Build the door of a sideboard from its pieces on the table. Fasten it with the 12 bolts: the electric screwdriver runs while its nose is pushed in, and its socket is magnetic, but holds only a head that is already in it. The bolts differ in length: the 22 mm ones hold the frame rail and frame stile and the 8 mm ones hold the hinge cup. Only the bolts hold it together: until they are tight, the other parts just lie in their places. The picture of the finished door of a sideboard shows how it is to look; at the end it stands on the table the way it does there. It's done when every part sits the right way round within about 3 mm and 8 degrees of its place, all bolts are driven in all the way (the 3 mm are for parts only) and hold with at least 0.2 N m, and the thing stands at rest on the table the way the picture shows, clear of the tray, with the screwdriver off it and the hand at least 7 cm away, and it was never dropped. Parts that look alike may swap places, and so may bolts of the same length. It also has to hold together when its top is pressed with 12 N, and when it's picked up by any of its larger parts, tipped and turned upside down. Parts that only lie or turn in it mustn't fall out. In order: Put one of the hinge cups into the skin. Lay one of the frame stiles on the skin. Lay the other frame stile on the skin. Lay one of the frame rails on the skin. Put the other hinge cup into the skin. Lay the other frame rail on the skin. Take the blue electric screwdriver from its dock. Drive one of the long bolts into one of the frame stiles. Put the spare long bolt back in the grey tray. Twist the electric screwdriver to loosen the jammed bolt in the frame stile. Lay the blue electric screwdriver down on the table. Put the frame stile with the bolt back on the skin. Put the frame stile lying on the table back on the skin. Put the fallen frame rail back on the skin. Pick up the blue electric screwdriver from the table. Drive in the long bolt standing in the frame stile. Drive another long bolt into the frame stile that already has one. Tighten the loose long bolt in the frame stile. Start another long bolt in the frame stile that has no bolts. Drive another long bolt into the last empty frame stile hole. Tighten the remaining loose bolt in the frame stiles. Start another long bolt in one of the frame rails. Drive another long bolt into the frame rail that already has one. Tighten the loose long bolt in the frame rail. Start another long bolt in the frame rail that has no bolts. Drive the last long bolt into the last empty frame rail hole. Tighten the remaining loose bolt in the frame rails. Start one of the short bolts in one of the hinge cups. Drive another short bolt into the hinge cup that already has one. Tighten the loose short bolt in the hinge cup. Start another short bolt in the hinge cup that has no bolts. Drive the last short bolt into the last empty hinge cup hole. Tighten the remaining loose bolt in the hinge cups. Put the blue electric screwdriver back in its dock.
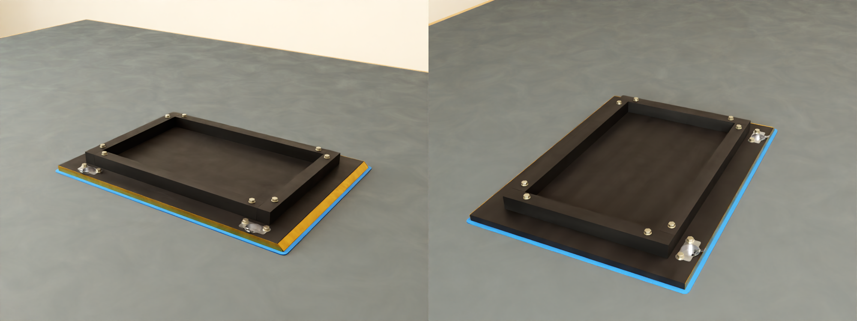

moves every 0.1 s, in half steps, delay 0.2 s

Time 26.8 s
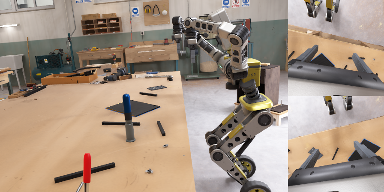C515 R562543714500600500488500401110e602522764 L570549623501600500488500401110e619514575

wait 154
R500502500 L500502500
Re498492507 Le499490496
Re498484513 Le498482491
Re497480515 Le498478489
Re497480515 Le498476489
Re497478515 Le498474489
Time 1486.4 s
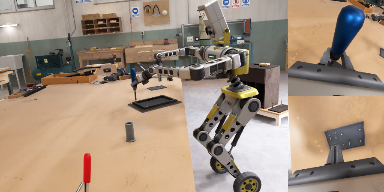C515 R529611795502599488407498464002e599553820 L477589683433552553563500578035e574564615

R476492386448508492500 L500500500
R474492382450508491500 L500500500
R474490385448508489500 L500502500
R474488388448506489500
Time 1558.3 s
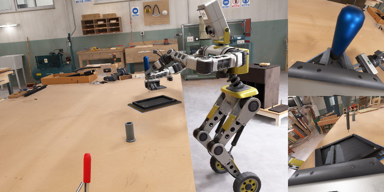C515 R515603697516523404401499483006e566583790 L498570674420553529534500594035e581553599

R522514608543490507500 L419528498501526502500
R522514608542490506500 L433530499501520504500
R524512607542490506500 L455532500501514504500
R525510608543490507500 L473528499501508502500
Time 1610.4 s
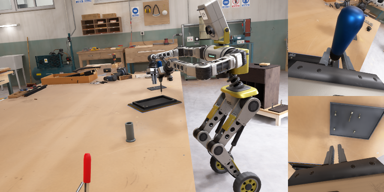C515 R517611773502597477576514564013e582553813 L525583705463552577590500543035e580561601

R503522556523540499500
R503530531513524499500
R502528514506510500500
R500520506503504500500
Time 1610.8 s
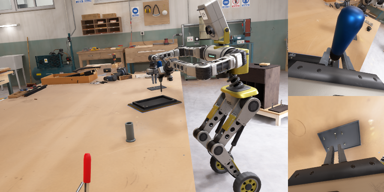C515 R517614789500600499596500529013e584552815 L525583705463552577590500543035e580561601

R500512500
hold
hold
hold
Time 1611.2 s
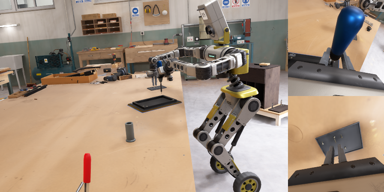C515 R517618790500600500597500526013e584553815 L525583705463552577590500543035e580561601

hold
hold
hold
hold
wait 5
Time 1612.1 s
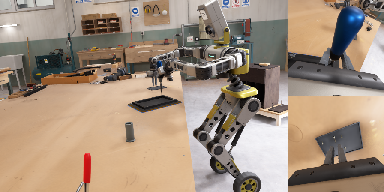C515 R517618790500600500596500526013e584553815 L525583705463552577590500543035e580561601

hold
hold
hold
hold
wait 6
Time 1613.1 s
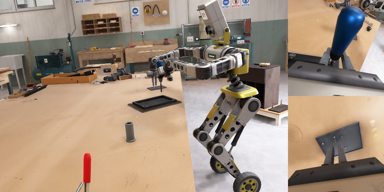C515 R517618790500600500596500526013e584553815 L525583705463552577590500543035e580561601

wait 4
R498504504500498500500 L504498502
R498510510 L508498503
R498516513500496500500 L514500507
R497518515500494500500 L517502507
R498518513 L517506507
R498514507500498500500e496494498 L514506507
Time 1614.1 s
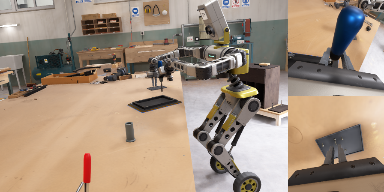C515 R517620792500600500596500528013e584554814 L526583706463552577590500543035e580561601

R498512501 L507506505
R498508501 L504506502
R501508502 L500508500
R500504500500500500497 L500506500
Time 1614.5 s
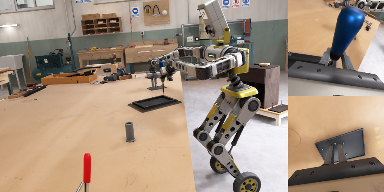C515 R516623794500600500595500530013e583553814 L529584708463552577590500543035e580561601

L500504500
L500504500
R502502499500500500497 L500504500
hold
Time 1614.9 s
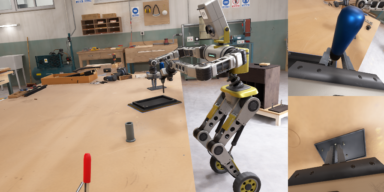C515 R516624794500600500595500530009e583553814 L529586708463552577590500543035e580562601

R500502500500500500497
hold
hold
hold
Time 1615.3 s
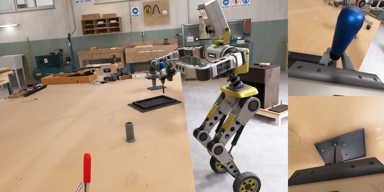C515 R516624794500600500595500530002e583553814 L529587708463552577590500543035e581562601

hold
R500502500500500500507
hold
hold
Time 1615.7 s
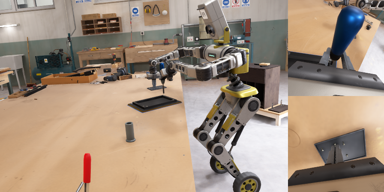C515 R516624794500600500595500530002e583553814 L529587708463552577590500543035e581562601

R500502500500500500507
hold
R501494502 L500500500
R501486502 L502502499
R500470500 L502504499
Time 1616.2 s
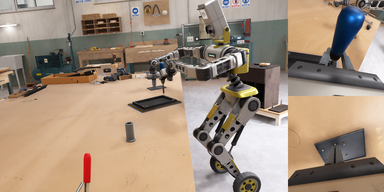C515 R516624794500600500595500530002e583553814 L529587708463552577590500543035e581562601

R500460497 L502506499
R499456498 L500506500
R500460500 L500504500
R500470500 L500502500
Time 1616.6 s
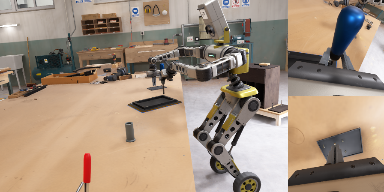C515 R516618794500600500595500530002e584552815 L529588708463552577590500543035e581563601

R500482500 L500502500
hold
hold
hold
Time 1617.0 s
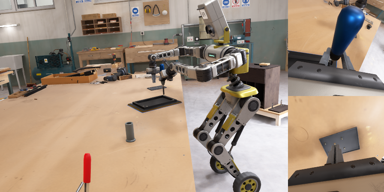C515 R516612794500600500595500530002e585552815 L529589708463552577590500543035e581564601

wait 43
R501498492497492500500
R500498479492484499500
R497498460483470502500 L500498497
R497498444476454503500 L500500497
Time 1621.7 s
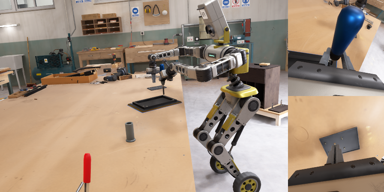C515 R516612793500600499595500532002e585551815 L529589708463552577590500543035e581564601

R497498429470444505500
R497496420464438507500 L500502500
R495494417462436511500
R495494417463436516500 L500502500
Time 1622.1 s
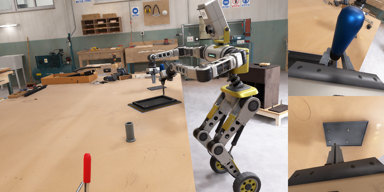C515 R516612782501599483581509558002e583552814 L529589707463552577590500543035e581564600

R496494416463438521500
R496492416463440524500e484504490 L500504500
R497492418461442528500
R494490420461446531500
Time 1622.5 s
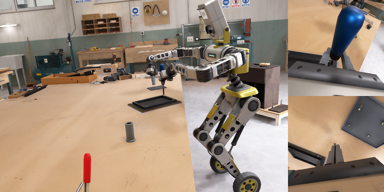C515 R515611764505591459544535583002e579554812 L529589708463552577590500543035e581564601

R494490420459448535500 L500504500
R494488420459450538500 L500506500
R494490420460452543500 L500508500
R494490420460456545500 L500508500
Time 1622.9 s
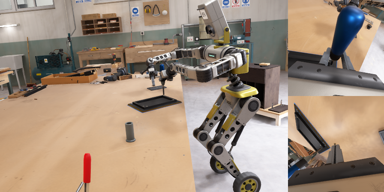C515 R514609749507579439505560580002e576556809 L529589708463552577590500543035e581564601

R496490419460458548500 L500510500499500498500
R496488419459462551500 L500512500
R496488419458466552500
R493488419458470555500e478538471 L500512500497500500500
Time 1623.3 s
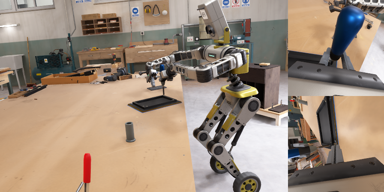C515 R513606729510558419454575548002e571562805 L529590708463552577590500543035e581564601

R494488420459474557500 Le497496503
R493486422458478558500
R494486423456482559500 L499510498
R495492427459486559500 L499512498
